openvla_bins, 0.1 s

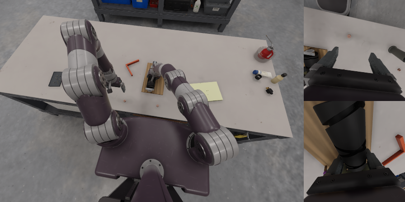R 3 -202 1045, -17 8 98, -96 -23 -15, 65. L -246 -84 873, 0 41 91, -99 -14 7, 94. Base. Camera 921, 0 -39 -92

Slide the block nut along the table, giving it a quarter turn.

129 133 126 126 122 115 147 128 128 128 128 128 128 255 128 128 128
